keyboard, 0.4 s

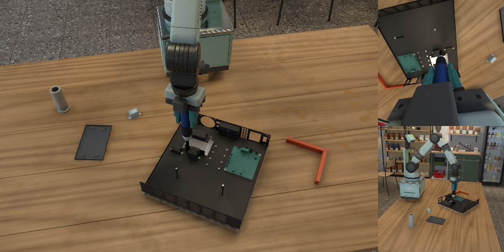R -23 696 610, 0 100 1, -92 0 39, 33. Camera 892, -2 76 64, 100 2 0

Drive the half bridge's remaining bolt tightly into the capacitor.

> r4 x32
